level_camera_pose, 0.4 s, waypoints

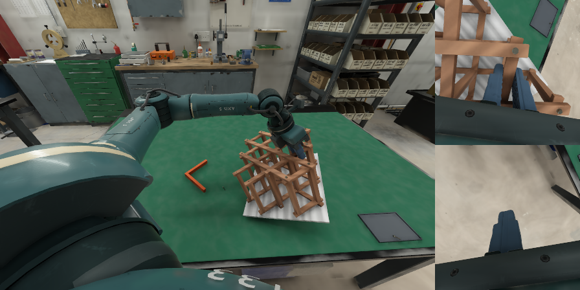R 462 301 -5, -1 100 0, 38 0 93, 0. L 259 337 384, 60 80 -5, 27 -27 -92, 14. Base. Head 42 38. Camera 573, 0 62 79, 100 0 0
R616575249499600500538500593000 L565584346560580495527473408014 B500500500 E500500

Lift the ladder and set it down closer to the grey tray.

R615575249499600500537500593000 L578594341539592503532490406000
